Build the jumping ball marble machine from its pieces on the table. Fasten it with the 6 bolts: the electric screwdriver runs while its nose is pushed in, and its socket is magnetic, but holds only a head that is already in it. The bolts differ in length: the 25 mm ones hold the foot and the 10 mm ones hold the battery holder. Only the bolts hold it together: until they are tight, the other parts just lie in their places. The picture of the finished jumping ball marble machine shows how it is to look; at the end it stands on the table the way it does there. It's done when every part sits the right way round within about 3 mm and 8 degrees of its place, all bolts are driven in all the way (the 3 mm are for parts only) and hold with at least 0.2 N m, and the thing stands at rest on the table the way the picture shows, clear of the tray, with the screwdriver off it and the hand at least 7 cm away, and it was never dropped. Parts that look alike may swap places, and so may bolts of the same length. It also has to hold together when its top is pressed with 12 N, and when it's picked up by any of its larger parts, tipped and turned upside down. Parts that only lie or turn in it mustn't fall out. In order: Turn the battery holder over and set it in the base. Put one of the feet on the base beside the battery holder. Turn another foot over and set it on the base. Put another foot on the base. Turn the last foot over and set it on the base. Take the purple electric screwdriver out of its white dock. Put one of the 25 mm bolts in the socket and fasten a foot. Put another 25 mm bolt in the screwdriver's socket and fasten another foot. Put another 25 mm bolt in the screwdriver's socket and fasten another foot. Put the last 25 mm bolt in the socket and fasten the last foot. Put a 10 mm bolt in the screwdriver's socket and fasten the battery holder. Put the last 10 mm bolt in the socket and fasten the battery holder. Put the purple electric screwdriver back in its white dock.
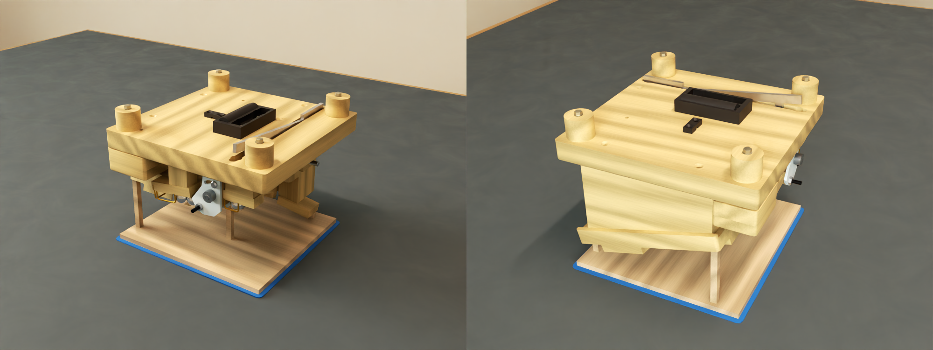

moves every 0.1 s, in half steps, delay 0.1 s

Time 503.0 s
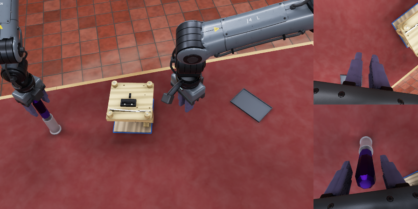C557 R383722397499600500545501589056e386612457 L514697375501600501439499579018e580601370

R504420499
R500430500
R498450501
R500468500
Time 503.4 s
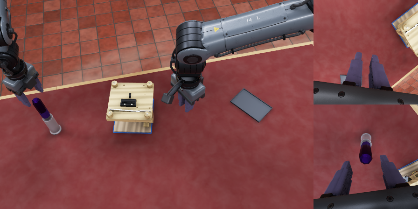C557 R383706396499600500545501589056e381603460 L514697375501600501439499579018e581601370

R500484500
hold
hold
hold
